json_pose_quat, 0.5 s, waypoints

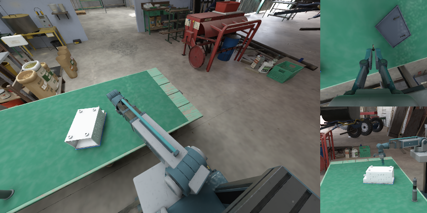R 579 134 93, -15 -12 -98, -24 -96 15, 6. Base. Head -28 50. Camera 23 133 806, 57 -31 -76, -47 -88 0
{"arm": {"position": [0.579, 0.134, 0.093], "rotation": [0.068, 0.988, -0.124, -0.066], "gripper": 0.006}, "base": [0.000, 0.000, 0.000], "head": [-0.493, 0.865]}

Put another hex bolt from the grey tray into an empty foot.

{"arm": {"position": [0.574, 0.202, 0.128], "rotation": [0.222, 0.965, 0.131, 0.039], "gripper": 0.000}}
